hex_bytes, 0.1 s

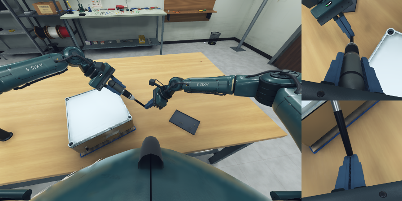R -20 467 379, -66 75 0, 0 0 100, 1. L -141 343 377, 65 76 1, -53 46 -71, 29. Base. Head 0 48. Camera 535, 0 74 67, 100 0 0

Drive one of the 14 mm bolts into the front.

7FE7FB804800800800FFF800800800800800800DC4800800800800800
